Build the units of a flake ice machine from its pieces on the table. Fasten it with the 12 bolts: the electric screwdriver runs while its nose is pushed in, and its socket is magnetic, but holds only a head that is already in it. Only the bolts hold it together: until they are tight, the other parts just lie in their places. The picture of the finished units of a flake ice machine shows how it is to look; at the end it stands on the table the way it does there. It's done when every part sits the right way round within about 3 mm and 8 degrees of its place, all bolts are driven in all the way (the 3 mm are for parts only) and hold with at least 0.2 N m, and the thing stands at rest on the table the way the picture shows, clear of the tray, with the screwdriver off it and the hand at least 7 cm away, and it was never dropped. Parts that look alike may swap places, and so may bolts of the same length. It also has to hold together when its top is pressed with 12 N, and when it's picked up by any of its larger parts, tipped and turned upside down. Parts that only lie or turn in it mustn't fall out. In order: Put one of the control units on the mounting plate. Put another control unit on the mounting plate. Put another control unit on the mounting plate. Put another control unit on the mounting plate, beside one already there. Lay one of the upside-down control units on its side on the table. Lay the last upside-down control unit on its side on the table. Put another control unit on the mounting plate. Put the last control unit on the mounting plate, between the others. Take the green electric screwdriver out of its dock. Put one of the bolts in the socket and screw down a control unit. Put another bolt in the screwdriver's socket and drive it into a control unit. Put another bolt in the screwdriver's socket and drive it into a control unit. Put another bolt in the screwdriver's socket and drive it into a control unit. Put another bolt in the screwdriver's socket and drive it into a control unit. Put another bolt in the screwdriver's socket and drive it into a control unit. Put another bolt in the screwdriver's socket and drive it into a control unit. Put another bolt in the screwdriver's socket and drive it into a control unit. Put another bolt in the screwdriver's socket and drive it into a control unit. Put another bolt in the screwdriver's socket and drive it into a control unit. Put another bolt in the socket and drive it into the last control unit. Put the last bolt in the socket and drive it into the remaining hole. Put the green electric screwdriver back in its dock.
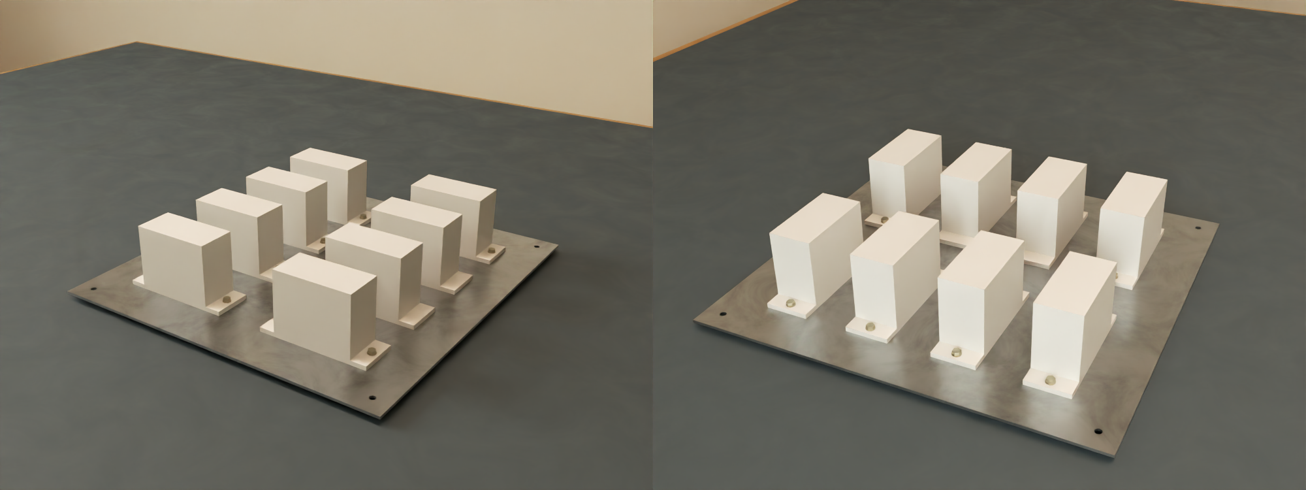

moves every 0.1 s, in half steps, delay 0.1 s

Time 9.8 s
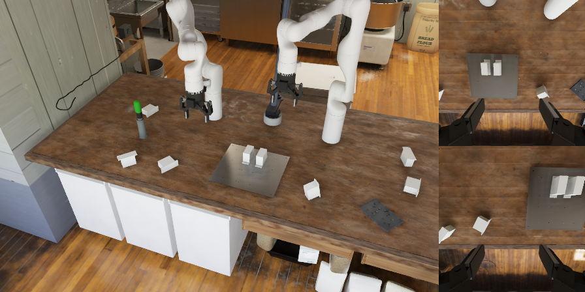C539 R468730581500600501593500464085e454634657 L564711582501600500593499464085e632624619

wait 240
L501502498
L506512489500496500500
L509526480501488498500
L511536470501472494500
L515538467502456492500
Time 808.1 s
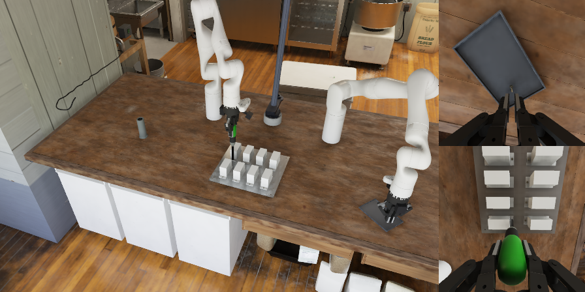C539 R508755592502600500462501408034e481631650 L662791488502600500600498492008e688678553

hold
hold
hold
hold
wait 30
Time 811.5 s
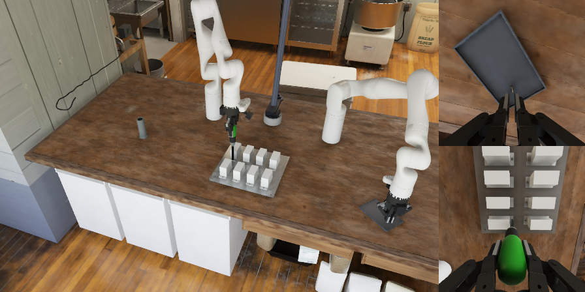C539 R508755592503600500462501408034e481631650 L661791488502600500600498492008e688678553

L502504501500492500500
L502508501500484500500
L502512501500480500500
L500512500501482503500
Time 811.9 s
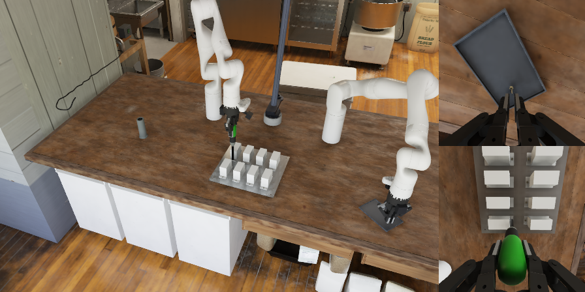C539 R508755592503600500462501408034e481631650 L662792488502600500600498502008e688678553

L502514501501488503500
L504514500
L500510500
L500508500
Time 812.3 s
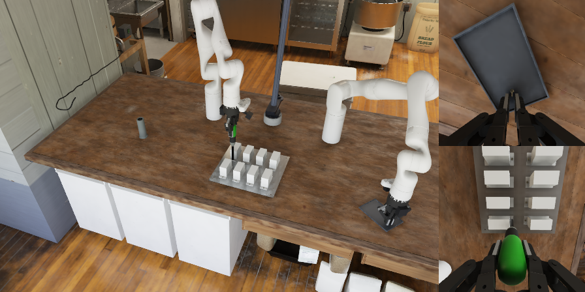C539 R508755592503600500462501408034e481631650 L662795488500600500600500507008e688679552

hold
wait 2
L500506500500500500495
hold
hold
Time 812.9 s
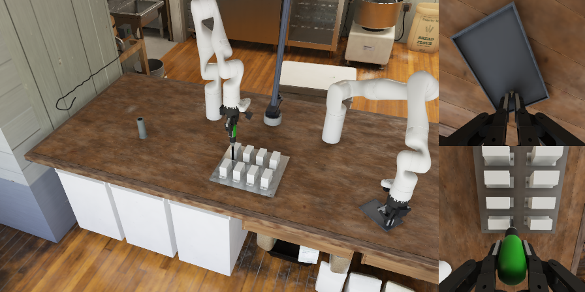C539 R508755592503600500462501408034e481631650 L662795488501600500600499507002e688679552

L497504501500500500494
L497500501
hold
hold
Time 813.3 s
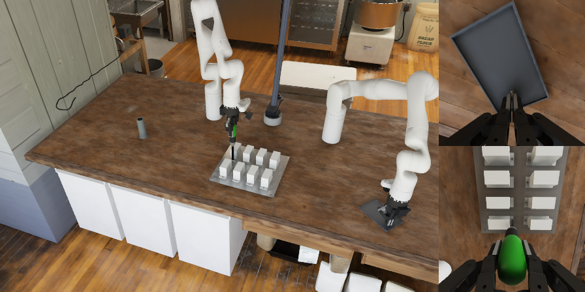C539 R508755592503600500462501408034e481631650 L662795488501600500600499507001e688679552

L500504500
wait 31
R500506500 L500502500
R500492500 L499486502
R500474500 L494468508
R501450498 L477450522502498501500
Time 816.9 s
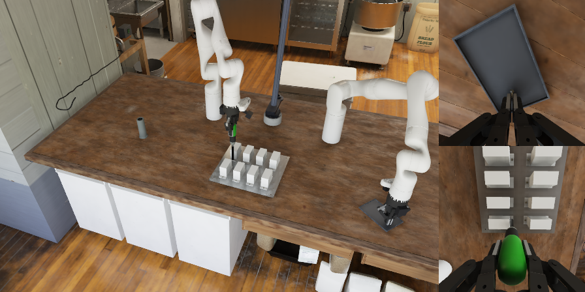C539 R508753592503600500462501408034e481631651 L661792489501600500600499507001e688677553

R499426497 L459450539504494505500
R500418496 L439464558508484511500
R505424496 L429478569513476518500
R525438491499500497500 L422488574519468524500
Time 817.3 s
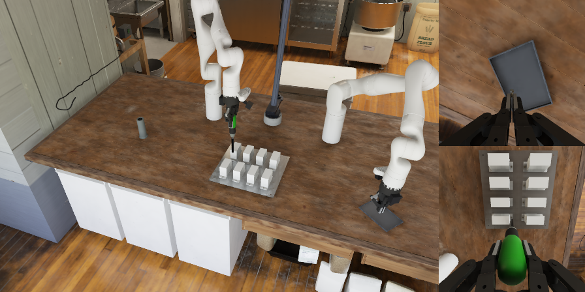C539 R509738591503600499462501408034e481628658 L650784500493600505598506518001e687669558

R549456485495500493500 L421484571523464526500
R577472480489500483500 L422482570527464526500e524508510
R591478474481500472500 L424482571529464527500
R598480473478498465500 L425484573530464525500
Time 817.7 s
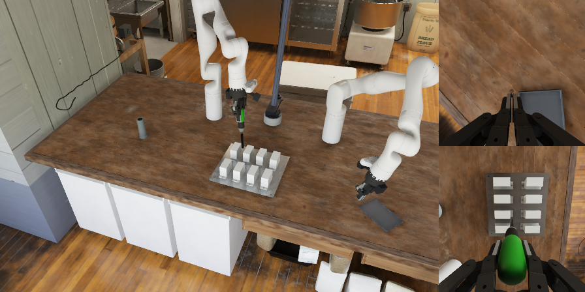C539 R523731587514599492462498408034e482628660 L634781515474595518588516544001e690669561

R595482476476500464500 L426482571531464523500
R595482476477500463500 L423482572533466522500
R594482473478500465500 L425482573536466521500
R591490469485500474500 L426484571537468520500
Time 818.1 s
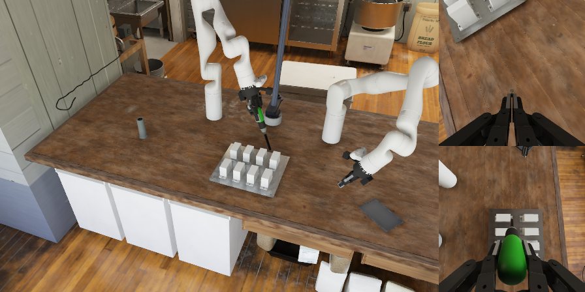C539 R543729582538590477461493408034e480627664 L618777530455584529572515568001e693670562

R585502468491500484500 L427484570537470520500
R573512469496500491500 L424484571536474517500
R558514472 L422484570533476515500
R538516479 L422486570524484510500
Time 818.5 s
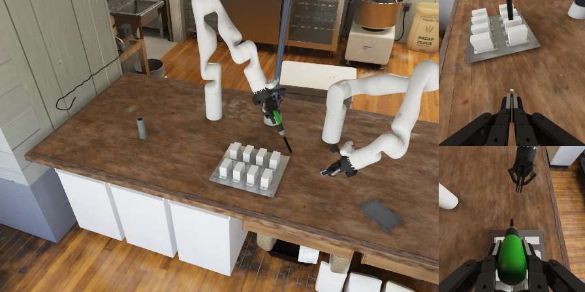C539 R558730576544586474460493408034e483629655 L602773544440570539556503583001e696674561

R523512487498500499500 L426490563512492507500
R510504494 L433494553505496503500
R502500496 L444498541
L460498529
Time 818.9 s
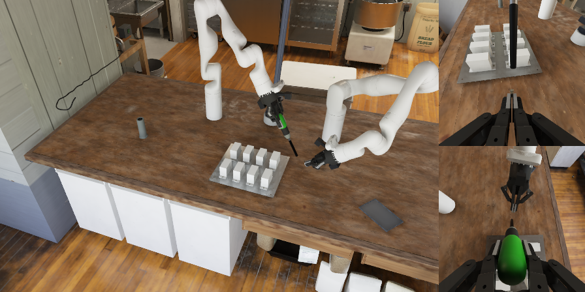C539 R561732574544586474460492408034e485630652 L589772556436566540552498585001e692673559

L473498517
L487500507
R500498500
hold
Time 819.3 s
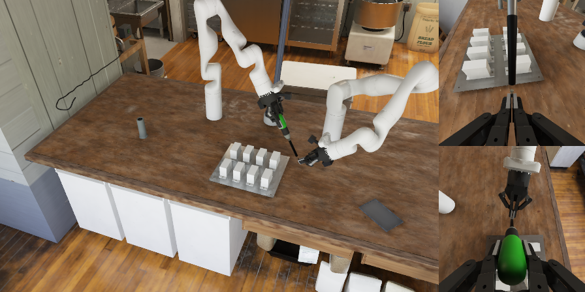C539 R561732574544586474460492409034e485630652 L585772558436566540552499585001e690672558

hold
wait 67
R503502499
R506506497
R508510498
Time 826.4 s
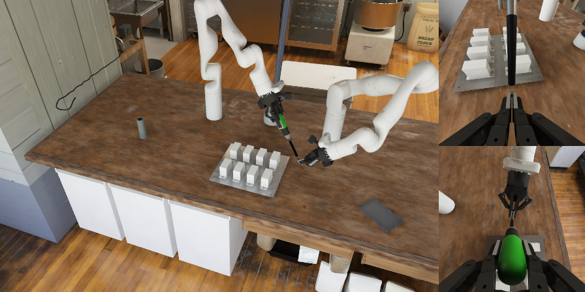C539 R562733574544586474460492408034e485631651 L585772558436566540552499585001e690672558

R506508497 L500498500
R506508497
R505508496500502500500
R504506497505512496500
